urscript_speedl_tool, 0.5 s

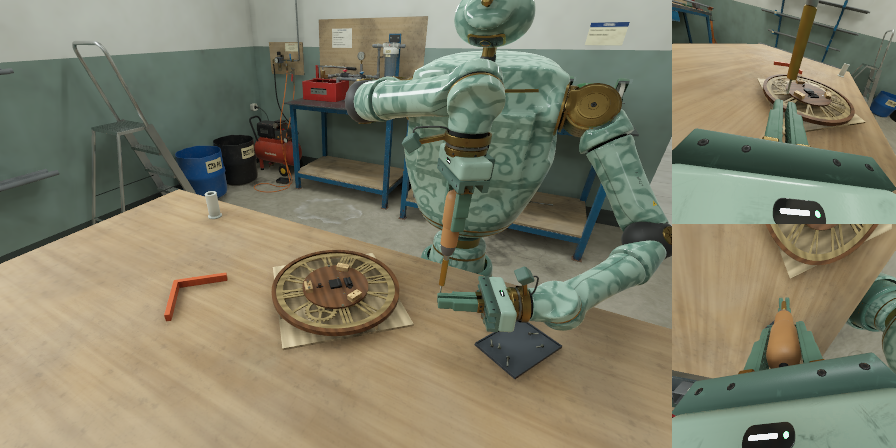R 202 293 542, 0 100 0, -4 0 100, 34. L 210 480 542, -98 8 17, 17 0 99, 6. Base. Camera 578, -1 49 87, 100 1 0

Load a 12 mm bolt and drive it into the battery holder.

speedl(in_tool([0.017, 0.016, -0.003, 0.00, 0.00, 0.00]), a=5) # right
rq_move(199) # right
speedl(in_tool([-0.001, 0.001, -0.020, -0.01, -0.04, -0.10]), a=5) # left
rq_move(228) # left
set_base([0.000, 0.000, 0.000])
